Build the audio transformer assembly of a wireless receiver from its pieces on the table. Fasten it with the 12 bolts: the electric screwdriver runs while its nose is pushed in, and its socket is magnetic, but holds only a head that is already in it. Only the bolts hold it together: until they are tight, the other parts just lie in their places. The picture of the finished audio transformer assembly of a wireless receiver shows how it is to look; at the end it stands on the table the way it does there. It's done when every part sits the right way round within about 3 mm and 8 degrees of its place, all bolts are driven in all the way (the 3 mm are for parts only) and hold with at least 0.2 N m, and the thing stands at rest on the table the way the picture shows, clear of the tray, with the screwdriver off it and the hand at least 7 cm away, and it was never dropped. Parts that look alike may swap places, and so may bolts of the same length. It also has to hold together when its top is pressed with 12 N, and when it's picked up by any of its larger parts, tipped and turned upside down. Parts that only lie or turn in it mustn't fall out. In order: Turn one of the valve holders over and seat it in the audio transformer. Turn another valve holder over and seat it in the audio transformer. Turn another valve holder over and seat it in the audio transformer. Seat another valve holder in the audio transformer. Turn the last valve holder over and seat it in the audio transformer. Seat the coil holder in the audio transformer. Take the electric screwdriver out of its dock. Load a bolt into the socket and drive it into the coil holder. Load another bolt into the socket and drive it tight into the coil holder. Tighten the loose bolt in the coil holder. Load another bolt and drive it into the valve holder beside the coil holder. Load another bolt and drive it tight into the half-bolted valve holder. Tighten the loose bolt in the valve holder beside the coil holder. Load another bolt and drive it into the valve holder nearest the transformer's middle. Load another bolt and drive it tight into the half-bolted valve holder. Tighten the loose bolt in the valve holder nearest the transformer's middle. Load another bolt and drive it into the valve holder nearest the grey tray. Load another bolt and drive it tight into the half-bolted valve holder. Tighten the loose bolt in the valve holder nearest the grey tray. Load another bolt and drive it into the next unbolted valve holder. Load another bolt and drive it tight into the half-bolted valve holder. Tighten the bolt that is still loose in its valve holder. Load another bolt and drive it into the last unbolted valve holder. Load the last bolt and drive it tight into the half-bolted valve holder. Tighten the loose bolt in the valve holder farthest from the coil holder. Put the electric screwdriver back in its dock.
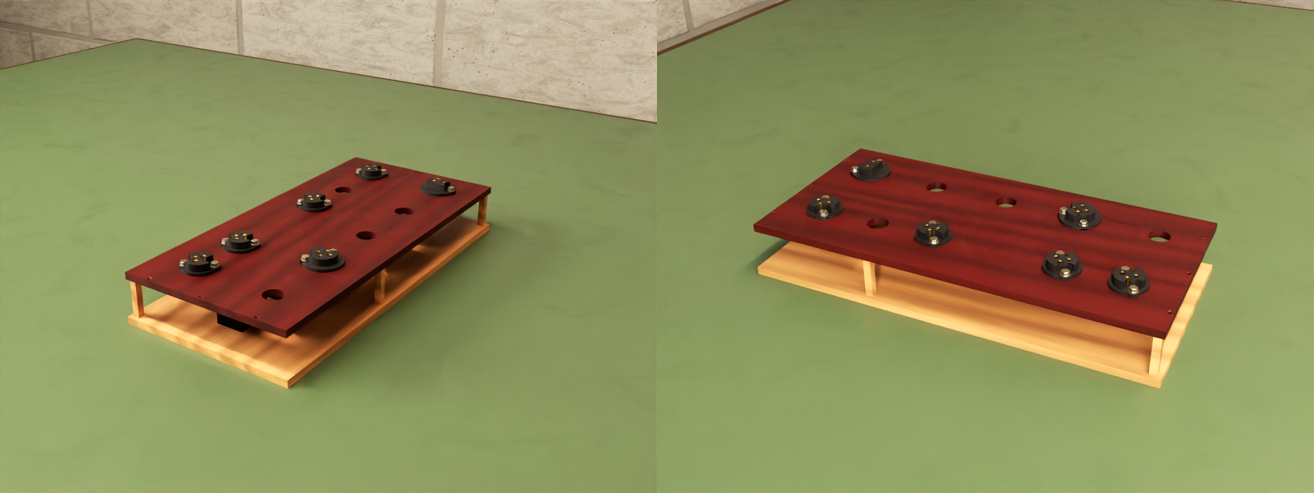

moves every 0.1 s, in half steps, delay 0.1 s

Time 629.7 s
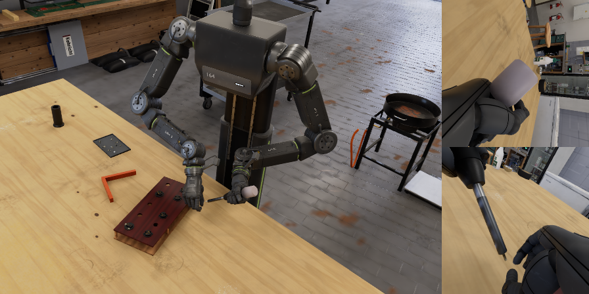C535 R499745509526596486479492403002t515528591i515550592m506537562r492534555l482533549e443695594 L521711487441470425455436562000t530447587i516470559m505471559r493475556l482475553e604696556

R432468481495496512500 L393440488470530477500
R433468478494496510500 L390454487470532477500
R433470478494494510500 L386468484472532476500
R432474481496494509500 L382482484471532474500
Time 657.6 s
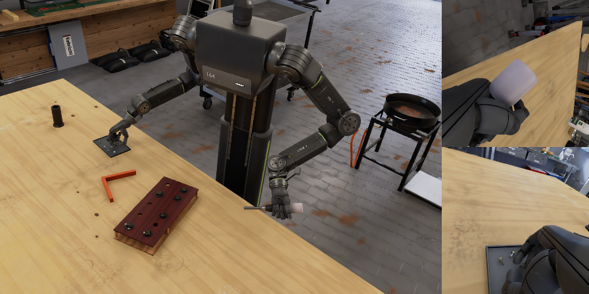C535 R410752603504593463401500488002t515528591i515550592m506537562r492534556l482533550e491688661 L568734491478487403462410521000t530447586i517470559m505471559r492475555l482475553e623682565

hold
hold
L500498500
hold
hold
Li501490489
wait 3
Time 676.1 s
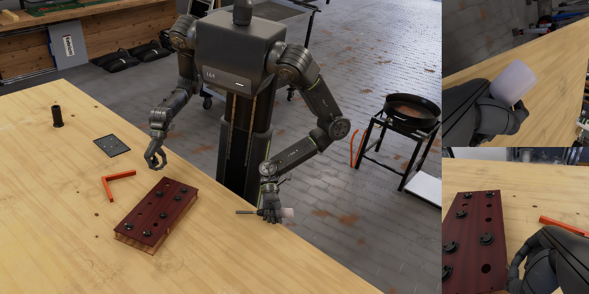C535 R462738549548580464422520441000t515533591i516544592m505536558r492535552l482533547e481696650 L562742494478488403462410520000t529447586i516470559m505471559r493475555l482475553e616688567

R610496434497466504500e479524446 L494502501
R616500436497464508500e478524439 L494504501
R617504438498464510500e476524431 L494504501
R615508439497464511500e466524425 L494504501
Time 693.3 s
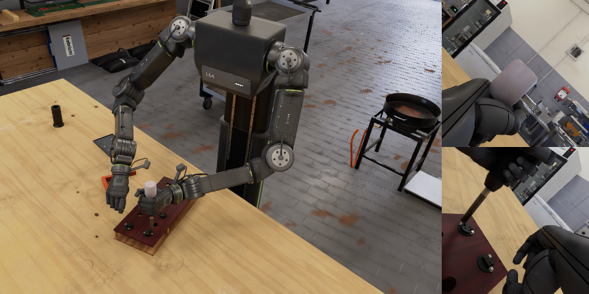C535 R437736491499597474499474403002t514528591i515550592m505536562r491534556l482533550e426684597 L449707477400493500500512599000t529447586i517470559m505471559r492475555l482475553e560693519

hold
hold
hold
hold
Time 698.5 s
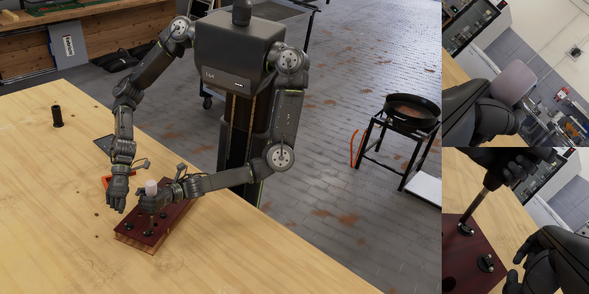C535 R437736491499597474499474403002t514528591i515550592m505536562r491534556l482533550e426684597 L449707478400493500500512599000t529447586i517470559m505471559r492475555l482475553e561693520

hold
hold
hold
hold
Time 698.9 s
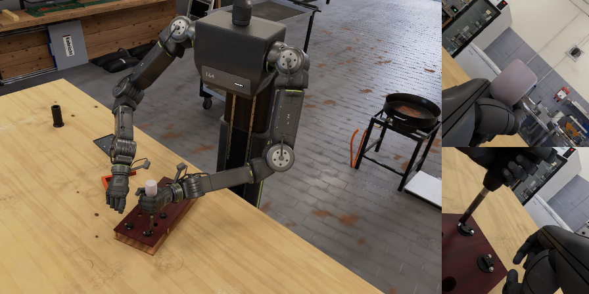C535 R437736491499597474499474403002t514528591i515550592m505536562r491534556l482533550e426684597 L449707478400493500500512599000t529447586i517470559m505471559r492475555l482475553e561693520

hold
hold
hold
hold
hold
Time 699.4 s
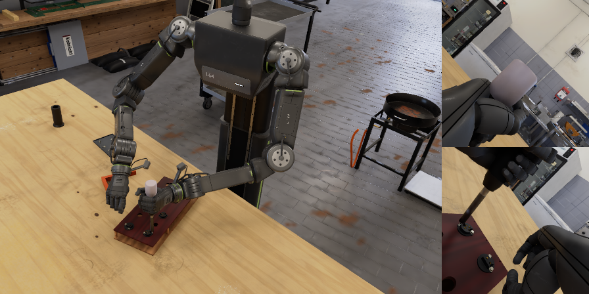C535 R437736491499597474499474403002t514528591i515550592m505536562r491534556l482533550e426684597 L449707478400493500500512599000t529447586i517470559m505471559r492475555l482475553e561693520

hold
hold
Li501490489
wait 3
L502496499
L502494499
hold
hold
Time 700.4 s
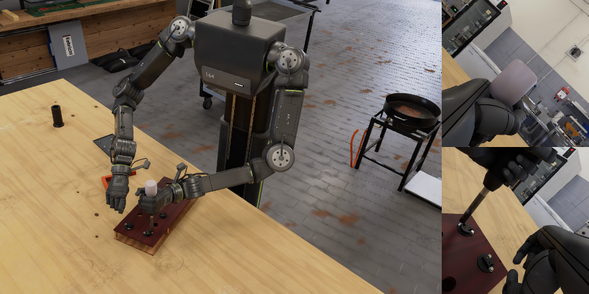C535 R437736490499597474499474403002t514528591i515550592m505536562r491534556l482533550e426684597 L449707478400493500500512599000t529447586i516470559m505471559r492475555l482475553e561693520

hold
hold
hold
hold
hold
Ll500492485
hold
hold
hold
Li502491488
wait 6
Li501491488
hold
hold
L501498502
L499500503
hold
L498500501r499491488
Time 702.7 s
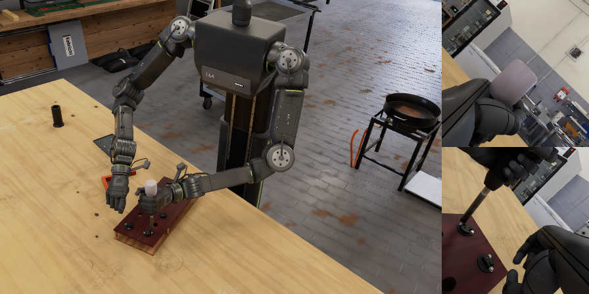C535 R437736490499597474499474403002t514528591i515550592m505536562r491534556l482533550e426684597 L449707478400493501500512599000t529447586i517470559m505471559r493475555l482475553e561693520

L501500502
hold
hold
hold
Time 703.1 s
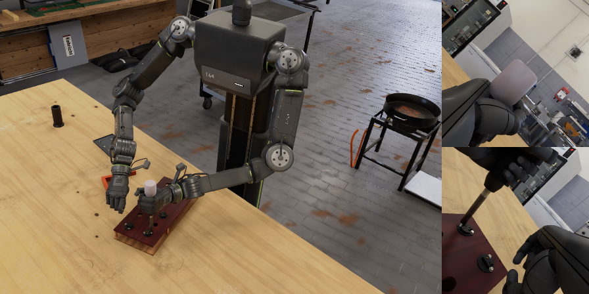C535 R437736491499597474499474403002t514528591i515550592m505536562r491534556l482533550e426684597 L449707478400493501500512599000t529447586i517470559m505471559r493475555l482475553e560693520

hold
L500500500
L502500499
L503498501i501490489
hold
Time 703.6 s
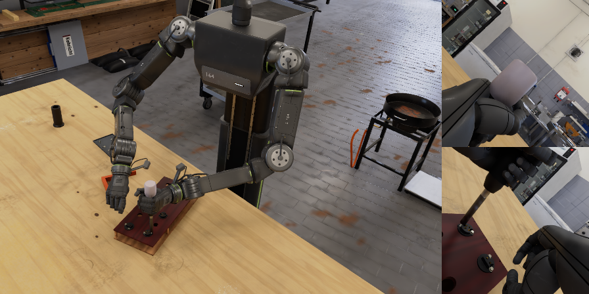C535 R437736491499597474499474403002t514528591i515550592m505536562r491534556l482533550e426684597 L449708478400493501500512599000t529447586i517470559m505471559r493475555l482475553e560693520

L502498504l499492485
L499498503
hold
L499498503
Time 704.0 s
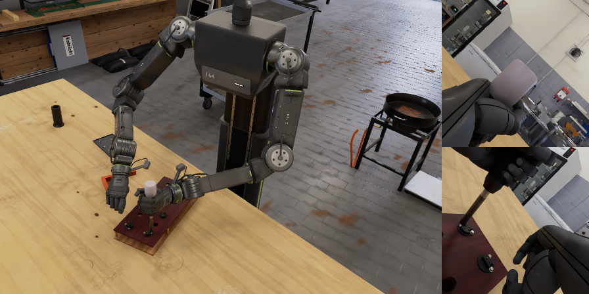C535 R437736490499597474499474403002t514528591i515550592m505536562r491534556l482533550e426684597 L449708478400493500500512599000t529447586i517470559m505471559r493475555l482476553e560693520

L501500502r499490489
hold
Ll500491485
hold
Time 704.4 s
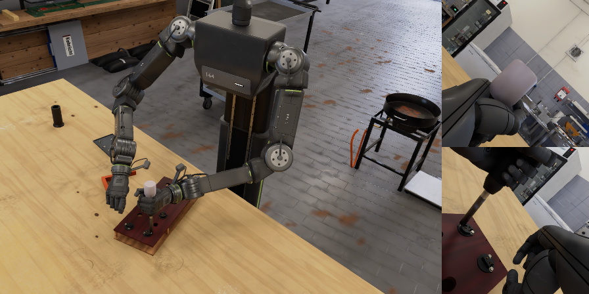C535 R437736490499597474499474403002t514528591i515550592m505536562r491534556l482533550e426684597 L449708478400493500500512599000t529447586i517470559m505471559r493475555l482476553e560693520

hold
hold
Li501491488
hold
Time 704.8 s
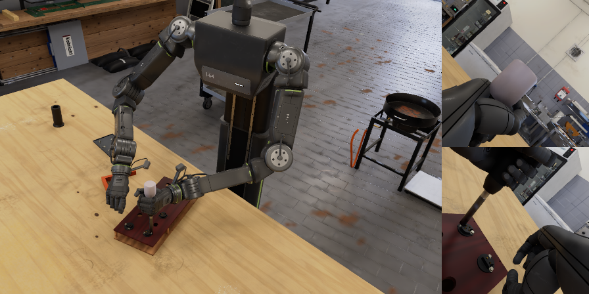C535 R437736490499597474499474403002t514528591i515550592m505536562r491534556l482533550e426684597 L449708478400493500500512599000t529447586i517470559m505471559r493475555l482475553e560693520

hold
hold
Ll500491484
hold
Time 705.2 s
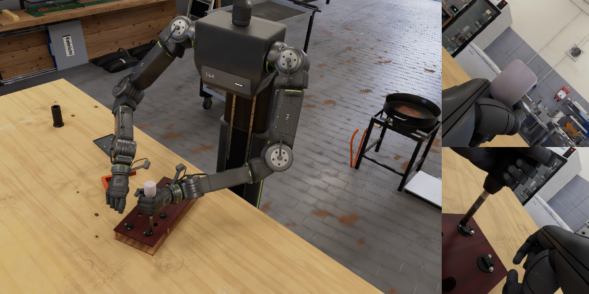C535 R437736490499597474499474403002t514528591i515550592m505536562r491534556l482533550e426684597 L449708478400493500500512599000t529447586i517470559m505471559r493475555l482475553e560693520

hold
hold
hold
hold
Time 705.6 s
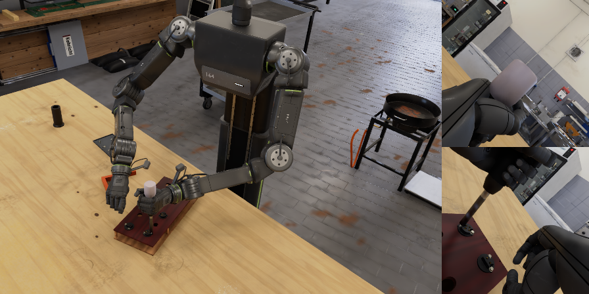C535 R437736490499597474499474403002t514528591i515550592m505536562r491534556l482533550e426684597 L449708478400493500500512599000t529447586i517470559m505471559r493475555l482475553e560693520

hold
hold
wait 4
L503496501l500491485
hold
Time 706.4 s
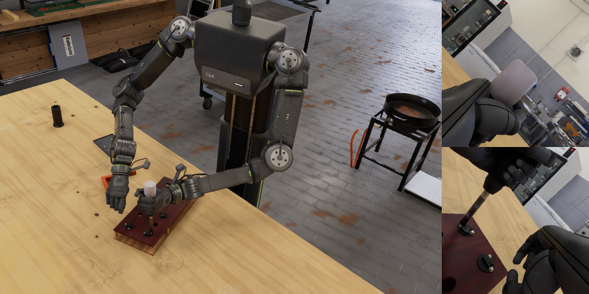C535 R437736490499597474499474403002t514528591i515550592m505536562r491534556l482533550e426684597 L449708478400493500500512599000t529447586i517470559m505471559r493475555l482475553e560693520

L504496498
hold
L502500499
L501504502
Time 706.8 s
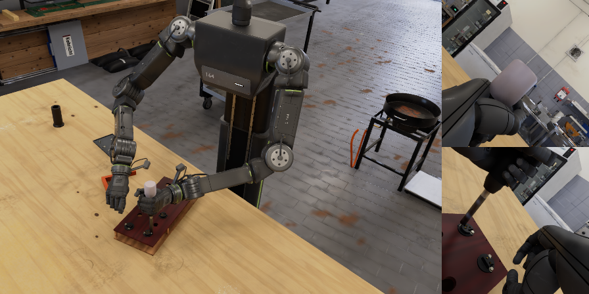C535 R437736491499597474499474403002t514528591i515550592m505536562r491534556l482533550e426684597 L449708478400493500500512599000t529447586i517470559m505471559r493475555l482475553e560693520

L499506503
L499506503
L499508503
L499508503
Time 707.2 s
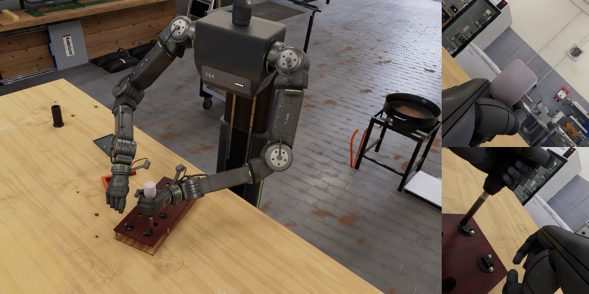C535 R437736491499597474499474403002t514528591i515550592m505536562r491534556l482533550e426684597 L449708478400493500500512599000t529447586i517470559m505471559r493475555l482475553e559693520

hold
L501504502
L501504502
L502504504
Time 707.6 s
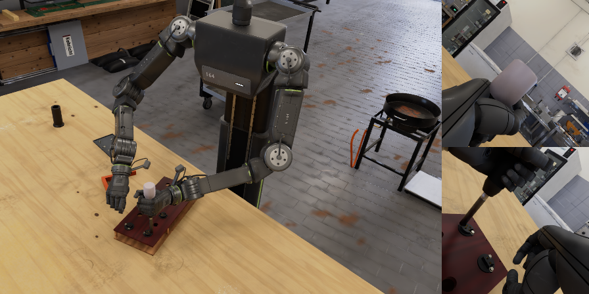C535 R437736491499597474499474403002t514528591i515550592m505536562r491534556l482533550e426684597 L448709478400494501500512599000t529447586i517470559m505471559r493475555l482475553e559693520

hold
Lr498491488
hold
hold
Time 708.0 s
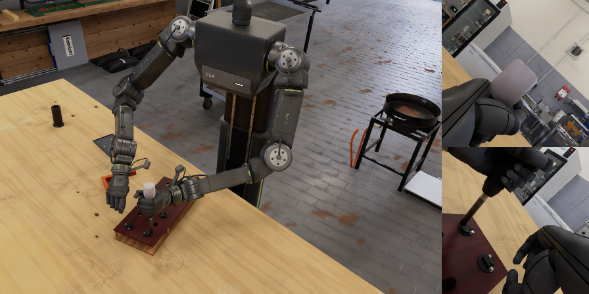C535 R437736491499597474499474403002t514528591i515550592m505536562r491534556l482533550e426684597 L448709478400494501500512599000t529447586i517470559m505471559r493475555l482475553e559693520

hold
hold
L501504502
Ll499492485
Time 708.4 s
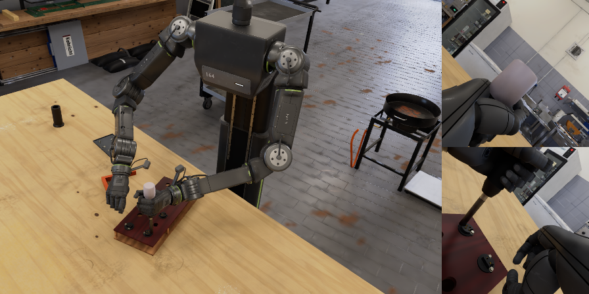C535 R437736491499597474499474403002t514528591i515550592m505536562r491534556l482533550e426684597 L448709478400494501500512599000t529447586i517470559m505471559r492475555l482475553e559693520

hold
hold
Lr499490489
hold
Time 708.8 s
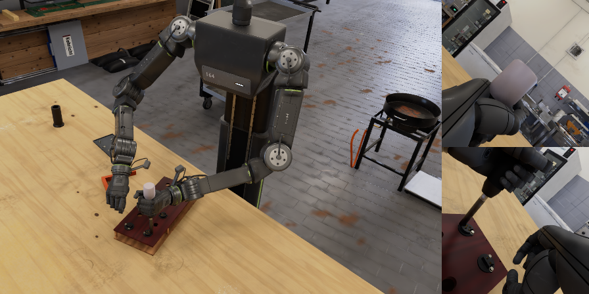C535 R437736491499597474499474403002t514528591i515550592m505536562r491534556l482533550e426684597 L448710478400494501500512599000t529447586i517470559m505471559r492475555l482476553e559693520

hold
hold
Ll500491485
hold
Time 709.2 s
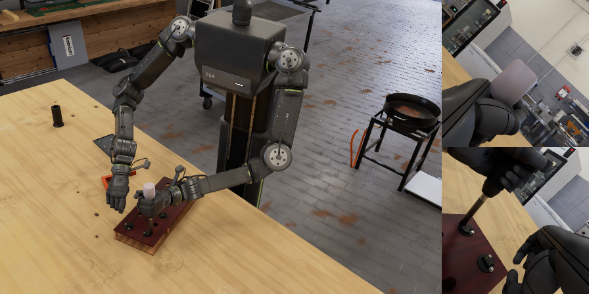C535 R437736491499597474499474403002t514528591i515550592m505536562r491534556l482533550e426684597 L448710478400494500500512599000t529447586i517470559m505471559r492475555l482476553e559693520

hold
hold
hold
hold
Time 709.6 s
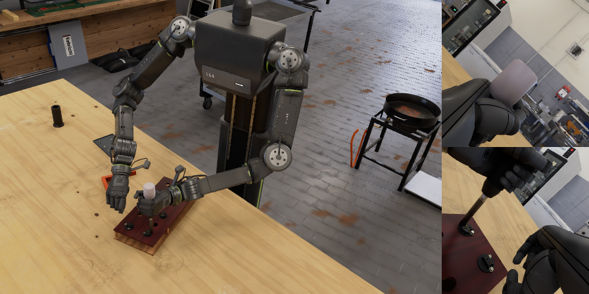C535 R437736491499597474499474403002t514528591i515550592m505536562r491534556l482533550e426684597 L448710478400494501500512599000t529447586i517470559m505471559r492475555l482475553e559693520

Lr499490488
hold
L503504501
L503506501
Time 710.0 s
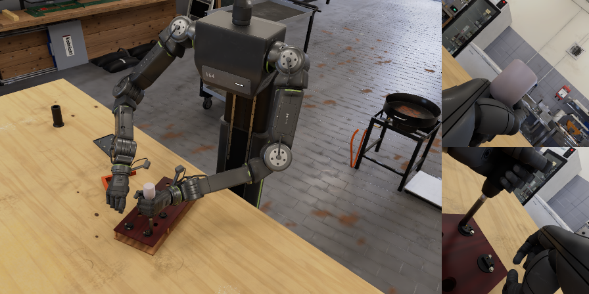C535 R437736491499597474499474403002t514528591i515550592m505536562r491534556l482533550e426684597 L448710478400494501500512599000t529447586i517470559m505471559r493475555l482475553e559693520

L501508502
L499508503
L499508503
L499508503
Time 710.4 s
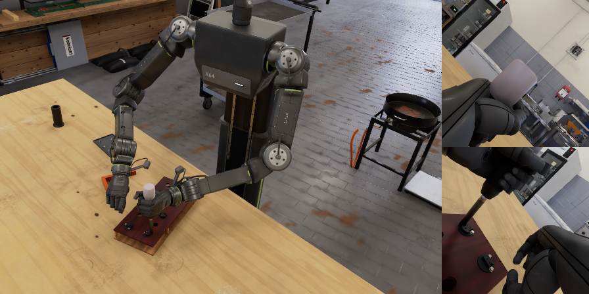C535 R437736491499597474499474403002t514528591i515550592m505536562r491534556l482533550e426684597 L448710478400494500500512599000t529447586i517470559m505471559r493475555l482475553e558693520

hold
Lm499491490
hold
hold
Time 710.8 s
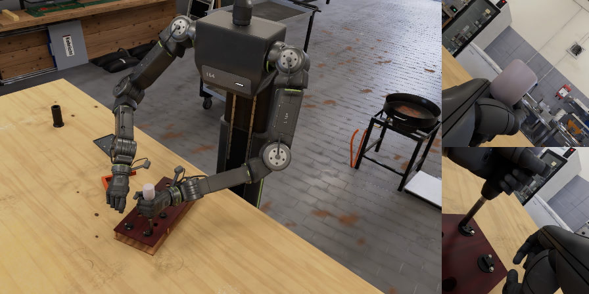C535 R437736491499597474499474403002t514528591i515550592m505536562r491534556l482533550e426684597 L448711478400495501500512599000t529447586i517470559m504471559r493475555l482475553e558693520

hold
hold
Lm500492490
hold
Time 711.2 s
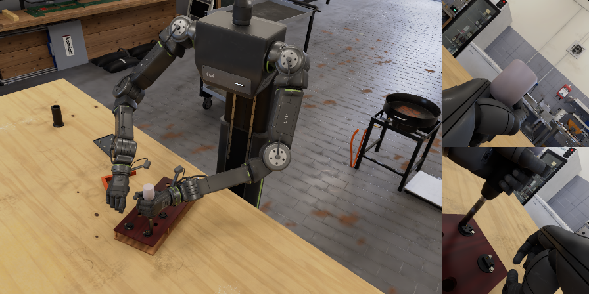C535 R437736491499597474499474403002t514528591i515550592m505536562r491534556l482533550e426684597 L448711478400495500500512599000t529447586i517470559m504471559r493474556l482475553e558693520

hold
hold
hold
hold
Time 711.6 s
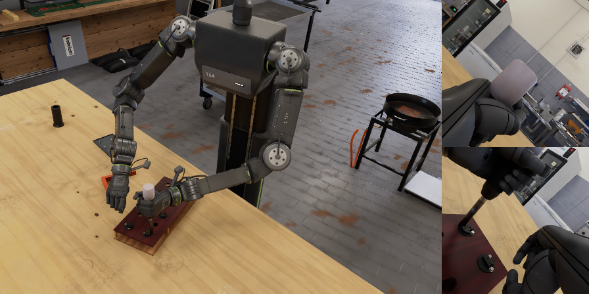C535 R437736491499597474499474403002t514528591i515550592m505536562r491534556l482533550e426684597 L448711478400495501500512599000t529447586i517470559m505471559r493475556l482475553e558693520

hold
hold
Lm500492489
hold
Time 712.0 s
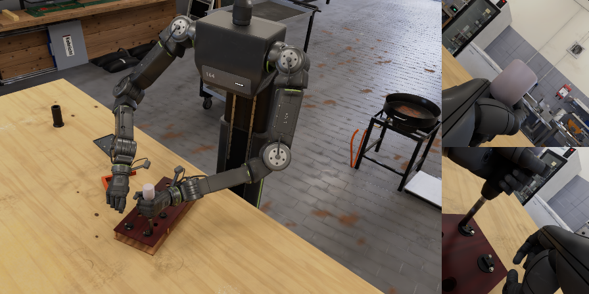C535 R437736491499597474499474403002t514528591i515550592m505536562r491534556l482533550e426684597 L448711478400495501500512599000t529447586i517470559m505471559r493475556l482475553e558693520

hold
hold
hold
hold
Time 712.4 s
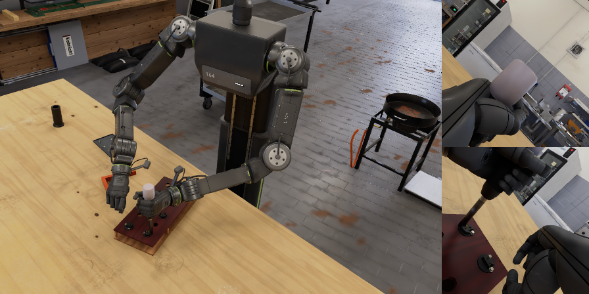C535 R437736491499597474499474403002t514528591i515550592m505536562r491534556l482533550e426684597 L448711478400495500500512599000t529447586i517470559m505471559r493475556l482475553e558693520

hold
hold
hold
Lm499492490
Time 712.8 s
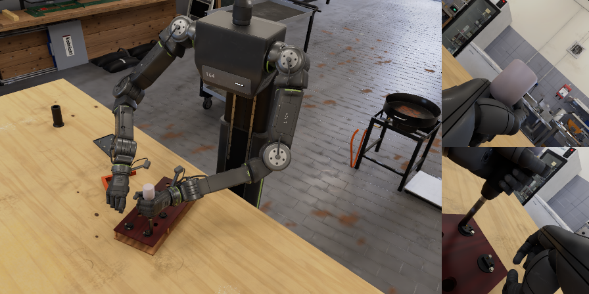C535 R437736491499597474499474403002t514528591i515550592m505536562r491534556l482533550e426684597 L448711478400495501500512599000t529447586i517470559m505471559r493475556l482475553e558693520

hold
hold
hold
hold
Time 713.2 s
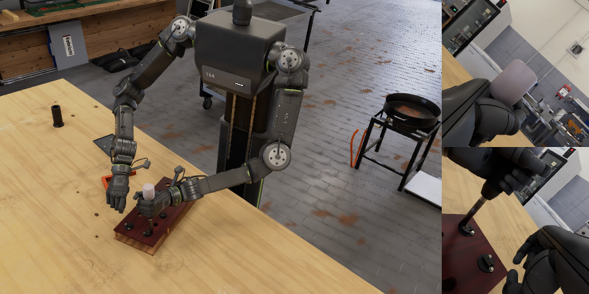C535 R437736491499597474499474403002t514528591i515550592m505536562r491534556l482533550e426684597 L448711478400495501500512599000t529447586i517470559m504471559r493475556l482475553e558693520

hold
hold
L504504503
L505500502
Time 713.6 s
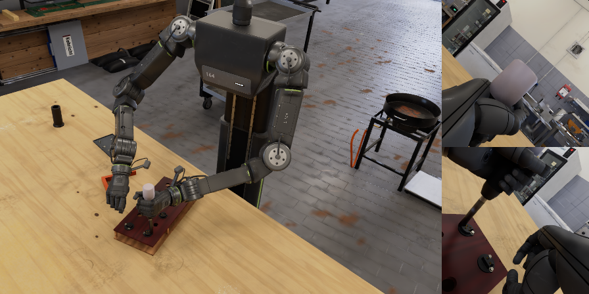C535 R437736491499597474499474403002t514528591i515550592m505536562r491534556l482533550e426684597 L448711478400495501500512599000t529447586i517470559m504471559r493475556l482475553e558693520

L506498504
L507494501500498504500
L504494500500494504500
L504494500500492504500m500492490
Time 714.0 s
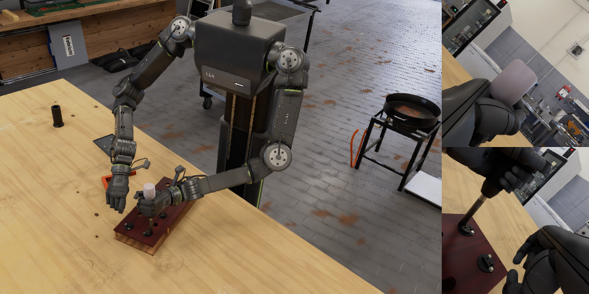C535 R437736491499597474499474403002t514528591i515550592m505536562r491534556l482533550e426684597 L448710478400494500499512599000t529447586i517470559m504471559r493475556l482475554e559693520

L504494500499492503500
L504494500499494503500
L503492501
L503492501
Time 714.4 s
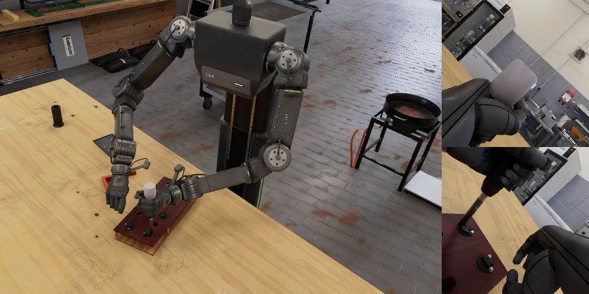C535 R437736490499597474499474403002t514528591i515550592m505536562r491534556l482533550e426684597 L449709477400493496495512599000t529447586i517470559m505471559r493475555l482475553e558694521

hold
hold
L501496502
hold
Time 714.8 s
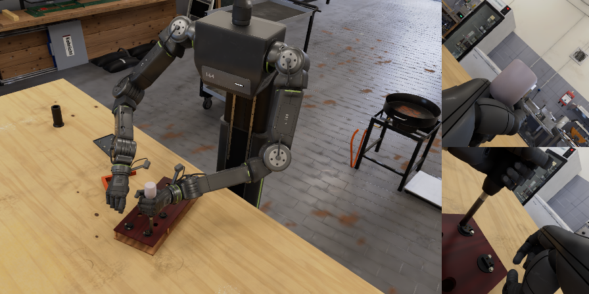C535 R437736491499597474499474403002t514528591i515550592m505536562r491534556l482533550e426684597 L449709477400493495494512599000t529447586i517470559m505471559r493475555l482475553e558694522

hold
hold
Lr498491488
hold
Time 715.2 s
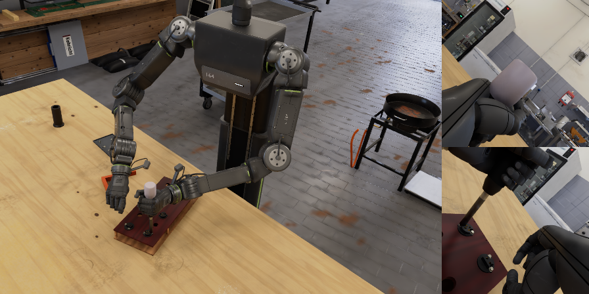C535 R437736490499597474499474403002t514528591i515550592m505536562r491534556l482533550e426684597 L449709477400492495495512599000t529447586i517470559m505471559r493475555l482475553e558694522

Ll500492484
hold
hold
L501494502r499490488
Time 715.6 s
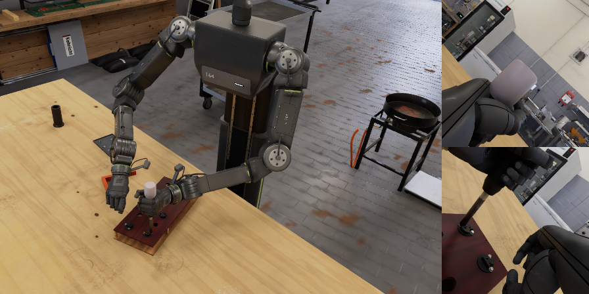C535 R437736490499597474499474403002t514528591i515550592m505536562r491534556l482533550e426684597 L449709477400492495495512599000t529447586i517470559m505471559r492475555l482475553e558694521

L501488502
L495488503500502500500
L486492503499504498500
L477494503499506498500
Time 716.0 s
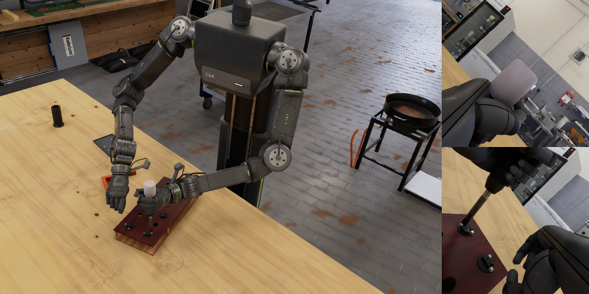C535 R437736491499597474499474403002t514528591i515550592m505536562r491534556l482533550e426684597 L448707477400492496495512599000t529447586i517470559m505471559r492475555l482475553e558694521

L473496500499508498500
L478496500r499490488
L487500502
L496502502
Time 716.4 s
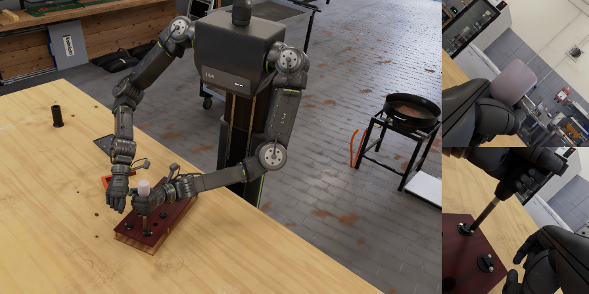C535 R437736490499597474499474403002t514528591i515550592m505536562r491534556l482533550e426684597 L444707477400493500499512599000t529447586i517470559m505471559r492475555l482475553e555693520

L501504502
L501506502
L500508500
L498508501
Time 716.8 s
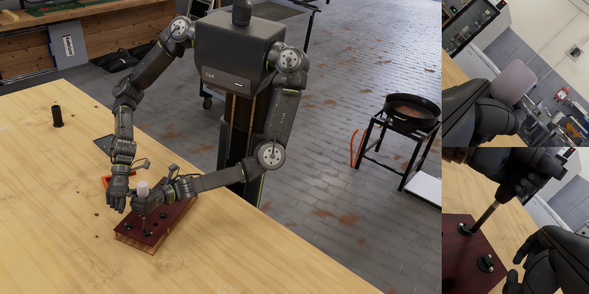C535 R437736491499597474499474403002t514528591i515550592m505536562r491534556l482533550e426684597 L443708478400493500499512599000t529447586i517470559m505471559r492475555l482475553e554692520

L499506503
L499504503r499490489
hold
hold
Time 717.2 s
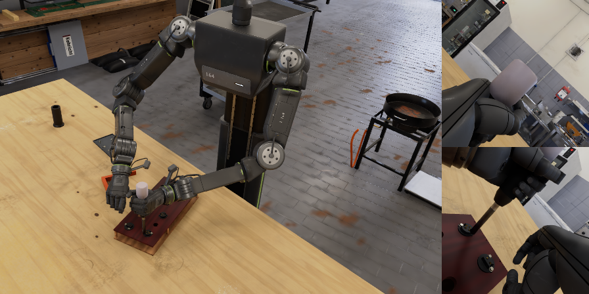C535 R437736491499597474499474403002t514528591i515550592m505536562r491534556l482533550e426684597 L443709478400493500499513599000t529447586i517470559m505471559r493475555l482476553e553692520

L501502502
L502502504i502491488
hold
hold
